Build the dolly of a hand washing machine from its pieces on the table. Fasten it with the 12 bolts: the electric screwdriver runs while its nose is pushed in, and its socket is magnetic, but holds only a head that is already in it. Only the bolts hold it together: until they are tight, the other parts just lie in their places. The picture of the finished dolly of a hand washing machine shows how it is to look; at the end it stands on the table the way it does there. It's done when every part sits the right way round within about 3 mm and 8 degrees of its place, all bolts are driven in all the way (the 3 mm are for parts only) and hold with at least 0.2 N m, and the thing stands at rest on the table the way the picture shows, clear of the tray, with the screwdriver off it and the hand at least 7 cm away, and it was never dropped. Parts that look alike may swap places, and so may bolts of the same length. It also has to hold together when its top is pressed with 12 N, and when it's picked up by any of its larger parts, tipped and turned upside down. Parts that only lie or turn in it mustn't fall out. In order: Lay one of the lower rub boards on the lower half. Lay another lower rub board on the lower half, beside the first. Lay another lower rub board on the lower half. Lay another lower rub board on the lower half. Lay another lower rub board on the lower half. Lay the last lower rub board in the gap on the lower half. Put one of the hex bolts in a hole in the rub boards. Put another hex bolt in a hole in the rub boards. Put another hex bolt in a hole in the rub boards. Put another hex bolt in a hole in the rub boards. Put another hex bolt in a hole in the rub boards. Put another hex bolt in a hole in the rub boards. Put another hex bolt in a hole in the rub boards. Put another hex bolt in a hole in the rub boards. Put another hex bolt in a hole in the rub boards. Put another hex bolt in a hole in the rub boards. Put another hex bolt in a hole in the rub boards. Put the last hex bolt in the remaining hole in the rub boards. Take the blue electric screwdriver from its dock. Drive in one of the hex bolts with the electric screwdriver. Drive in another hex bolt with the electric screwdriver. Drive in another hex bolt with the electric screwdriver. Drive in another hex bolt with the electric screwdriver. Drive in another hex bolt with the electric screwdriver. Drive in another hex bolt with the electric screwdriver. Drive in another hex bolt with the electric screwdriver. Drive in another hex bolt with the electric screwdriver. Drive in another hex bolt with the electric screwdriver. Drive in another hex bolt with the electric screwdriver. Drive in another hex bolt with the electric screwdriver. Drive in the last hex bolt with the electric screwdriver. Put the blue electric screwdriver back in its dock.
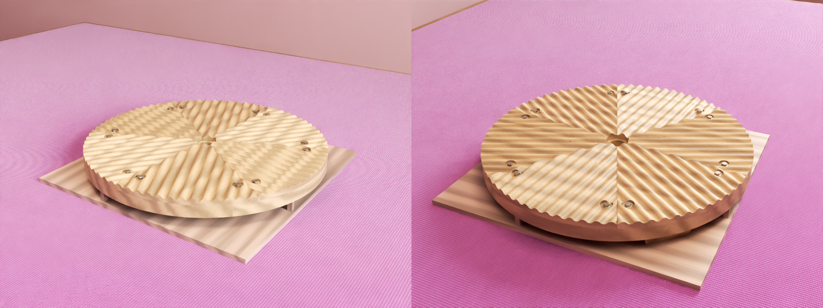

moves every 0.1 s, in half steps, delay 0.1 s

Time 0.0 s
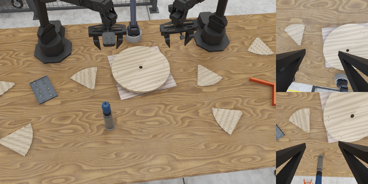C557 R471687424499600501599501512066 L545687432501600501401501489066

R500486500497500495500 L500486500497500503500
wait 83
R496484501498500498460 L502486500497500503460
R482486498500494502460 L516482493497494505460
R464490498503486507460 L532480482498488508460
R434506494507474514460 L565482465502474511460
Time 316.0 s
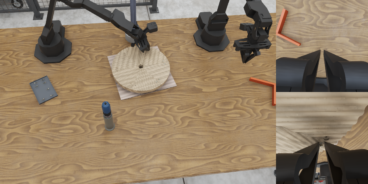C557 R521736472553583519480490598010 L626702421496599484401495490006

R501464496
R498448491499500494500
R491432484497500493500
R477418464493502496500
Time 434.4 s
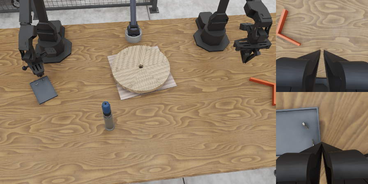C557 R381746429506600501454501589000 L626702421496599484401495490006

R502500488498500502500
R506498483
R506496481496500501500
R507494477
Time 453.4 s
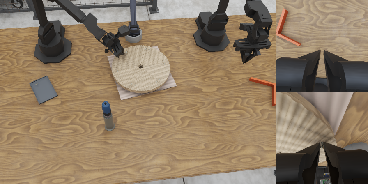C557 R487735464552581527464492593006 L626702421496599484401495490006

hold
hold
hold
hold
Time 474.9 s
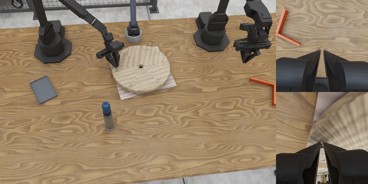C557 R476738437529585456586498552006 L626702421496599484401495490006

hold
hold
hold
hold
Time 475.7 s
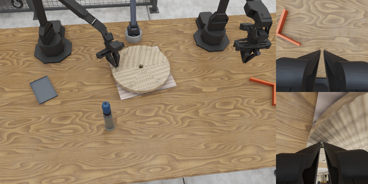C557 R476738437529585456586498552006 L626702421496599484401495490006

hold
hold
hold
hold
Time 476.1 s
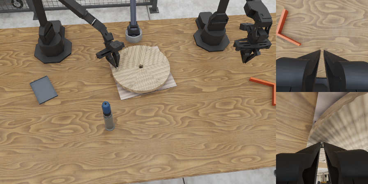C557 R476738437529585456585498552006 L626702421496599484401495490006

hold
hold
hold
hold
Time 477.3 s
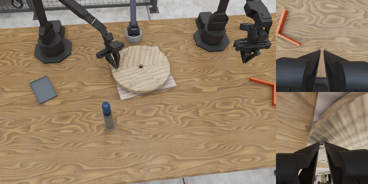C557 R476738437529585457585498552010 L626702421496599484401495490006

R500496500
R504484499498500498500
R509468498497500493500
R509450496499502494500
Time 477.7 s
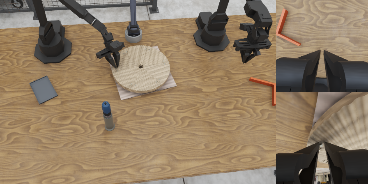C557 R476738437528586457585498552010 L626702421496599484401495490006

R508430493500504492540
R503404484506514491540
R496384472515528489540
R488366459525546487540
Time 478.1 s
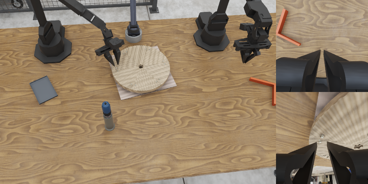C557 R475729436526587458588496547029 L626702421496599484401495490006

R482358449538560486537
R481364445548574484500
R480376439557582483500
R481384435562586478500
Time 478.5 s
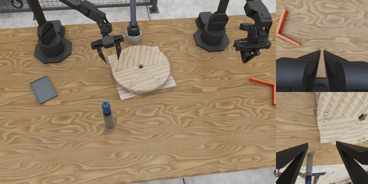C557 R472713429518593469598486516060 L626702421496599484401495490006

R480396428565586475500
R482404423565586471500
R485412417565584465500
R488422414564582458500
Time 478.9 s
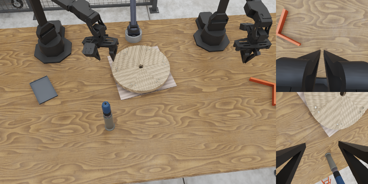C557 R468698417521598494590479461066 L626702421496599484401495490006

R491430408561580452500
R489438397559578445500
R485444386556578438500
R477458377553574434500
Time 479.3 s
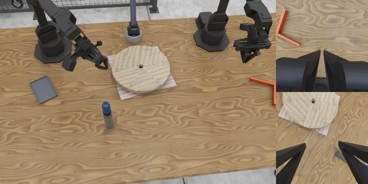C557 R465689400550586514551483416066 L626702421496599484401495490006

R469470367548574428500
R460486363540570425500
R449502363532566425500
R442520369523560429500
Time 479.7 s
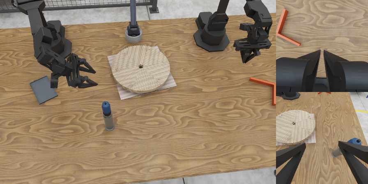C557 R460687382579561508515494401066 L626702421496599484401495490006

R437534380516552436500
R446540409510542451500
R458536438507530465500
R476520466505518478500
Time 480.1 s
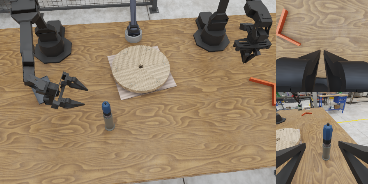C557 R451694364594533489487502401066 L626702421496599484401495490006

R491506484501510488500
hold
hold
hold
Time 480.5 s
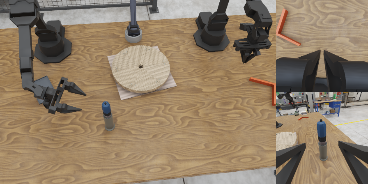C557 R449697361595528484482505402066 L626702421496599484401495490006

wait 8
R505490497
R515490495497500497500
R532492493497498497500
R558500488497496497500
R577506484497494497500
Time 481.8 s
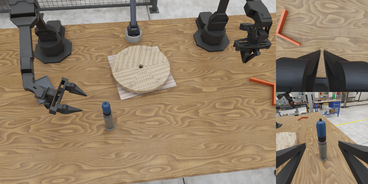C557 R451698361595528484482505402066 L626702421496599484401495490006

R589512484
R590512482
R585510483497498497500
R575506483
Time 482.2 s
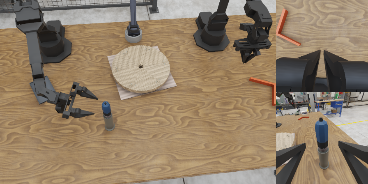C557 R462702359595528487485506401066 L626702421496599484401495490006

R561502484
R546496487
R531492488498502498500
R521486490
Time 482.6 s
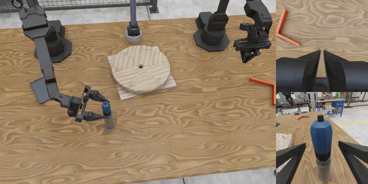C557 R473706358595528488486506401066 L626702421496599484401495490006

hold
R507482495497502497460
hold
hold
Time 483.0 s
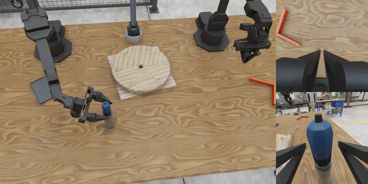C557 R475707357595528488485507401056 L626702421496599484401495490006

R505482497
hold
hold
hold
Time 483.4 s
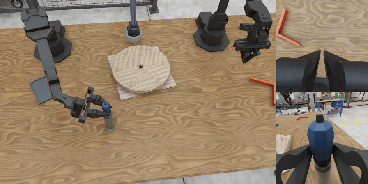C557 R475706357595528487485507401031 L626702421496599484401495490006

R503482497
R503482497497500497490
R503482497497500497490
R503482497497500497490
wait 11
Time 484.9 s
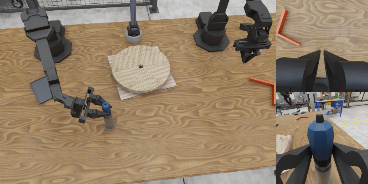C557 R475706357595528487485507401031 L626702421496599484401495490006

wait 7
R502478498495500497500
R502456500491500496500
R502428502489500494500
R501406504487498493500
R501384504
R500356508
R500338510
R497326514487498493500
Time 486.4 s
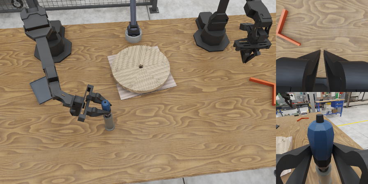C557 R475699357595527488485508401031 L626702421496599484401495490006

R497320516487496493500
R503320523485494495500
R514324530485494495500
R539342545485492495500
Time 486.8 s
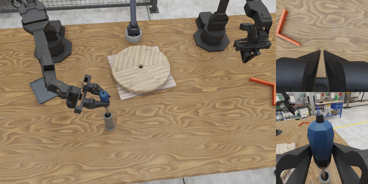C557 R475684358596527489486508401031 L626702421496599484401495490006

R568364564485488493500
R598410580489484494500
R618454588495482495500
R623474596497482495500
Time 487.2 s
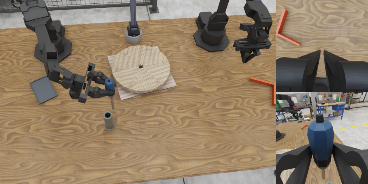C557 R483672363596527493491507401031 L626702421496599484401495490006

R619486597497482495500
R610496597495484495500
R604504596497484495500
R600510599497486495500
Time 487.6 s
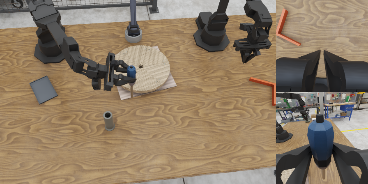C557 R502672378596527503502507400031 L626702421496599484401495490006

R597514602499486496500
R592520607499486496500
R589526609499486496500
R580534605499488496500
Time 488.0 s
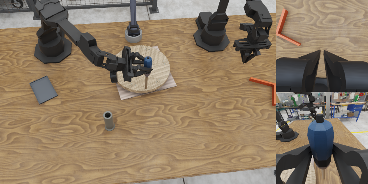C557 R518678394595527511510506401031 L626702421496599484401495490006

R572538595499490496500
R555534577499492496500
R539524555
R522506531
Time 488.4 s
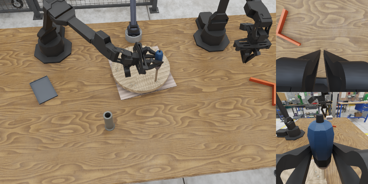C557 R531688412594528519518505402031 L626702421496599484401495490006

R510492512
hold
hold
hold
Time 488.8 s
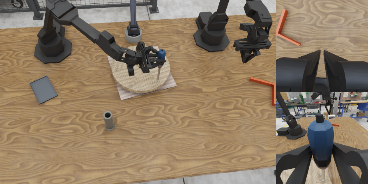C557 R533691415594528519519506402031 L626702421496599484401495490006

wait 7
R500476500
R500480502
R498488502499502494500
R497492503
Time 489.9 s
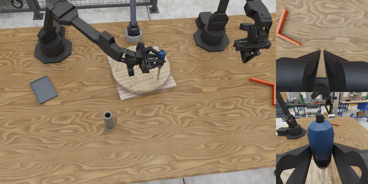C557 R533692415594528519518506402031 L626702421496599484401495490006

R500494502
R500492502501502494500
R502488500
R502486500
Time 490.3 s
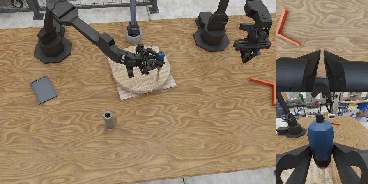C557 R532695415594528519518506402031 L626702421496599484401495490006

R502484500
R502484500
R502486500
R500488500498502498500
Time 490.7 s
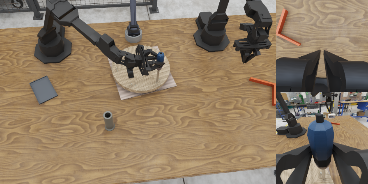C557 R532696415594527519518507402031 L626702421496599484401495490006

R500490500
R498480502497500497500
R492462507493500494500
R490454508493500492500
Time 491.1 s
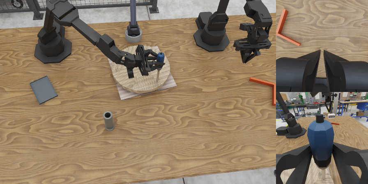C557 R532696415594527519517507402031 L626702421496599484401495490006

hold
R493454505493500492500
hold
R497452503
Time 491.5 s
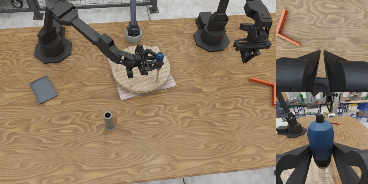C557 R532696416594527519518506402031 L626702421496599484401495490006

R497454503
hold
R497456503
hold
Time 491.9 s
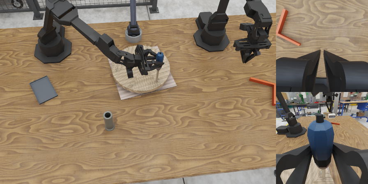C557 R532696416594527519518506402031 L626702421496599484401495490006

hold
hold
hold
R498462502
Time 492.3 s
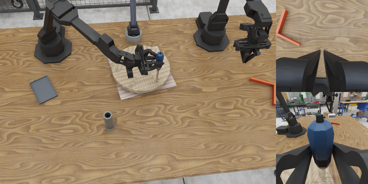C557 R532696416594527519518505402031 L626702421496599484401495490006

R497474493495500495500
R498482489497500497500
R497486485
R501486486
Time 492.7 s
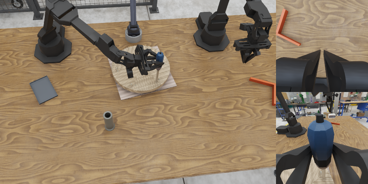C557 R532696416594528519518505402031 L626702421496599484401495490006

R506486493
R507478504497500495500
R502462509497500493500
R498452510
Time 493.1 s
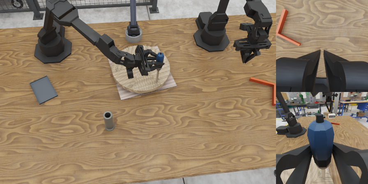C557 R532696415594527519518506402031 L626702421496599484401495490006

R494452509
R495458505
R502474502497500495500
R504484499497500497500
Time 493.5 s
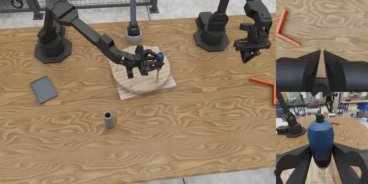C557 R532696415594528519518506402031 L626702421496599484401495490006

R507484497
hold
R507484497
hold
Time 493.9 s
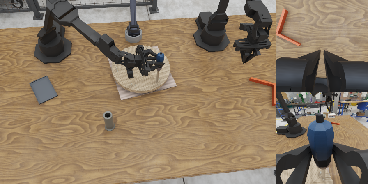C557 R532696415594528519518506402031 L626702421496599484401495490006

hold
hold
hold
hold
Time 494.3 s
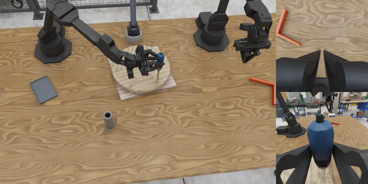C557 R532696415594528519518506402031 L626702421496599484401495490006

hold
R500468502495500495500
R494454507495500493500
R490450508
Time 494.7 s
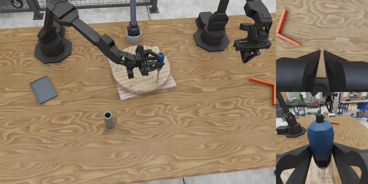C557 R532696415594528519518506402031 L626702421496599484401495490006

R488454508495502493500
R492468498
R498482489495502495500
R502484490
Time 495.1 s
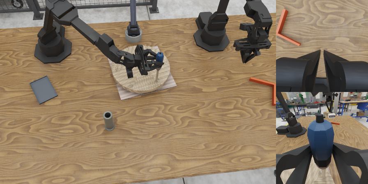C557 R532696416594528519518505402031 L626702421496599484401495490006

R505484495498500498500
R503470505499500496500
R499454512497500493500
R495450513
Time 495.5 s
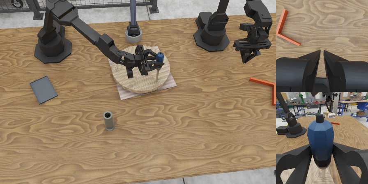C557 R532696415594528519518506402031 L626702421496599484401495490006

R492450510
R491450506
R489446504
hold
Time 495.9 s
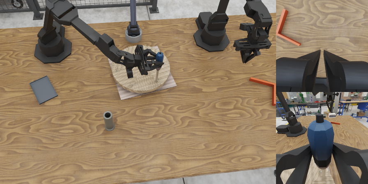C557 R531697416594528519518505402031 L626702421496599484401495490006

R490446500
hold
hold
hold
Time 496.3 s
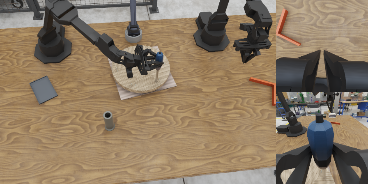C557 R531697416594528519518505402031 L626702421496599484401495490006

hold
hold
R494454499
R498472498499500494500
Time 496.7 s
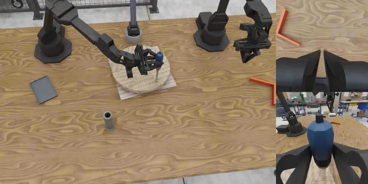C557 R531697416594528519518505402031 L626702421496599484401495490006

R503482497501500496500
R503484495
R504488493502502498500
R504494493
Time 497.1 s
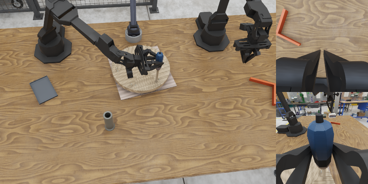C557 R531697416594528519518505402031 L626702421496599484401495490006

R501504494500500500500
R501516496500500502500
R498524498499500504500
R498528498497500505500
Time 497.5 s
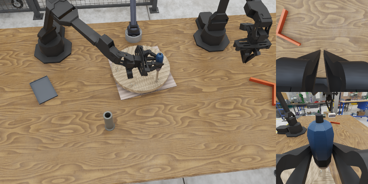C557 R532697415594528519518507402031 L626702421496599484401495490006

R497530497
R497530497
R497530497
hold
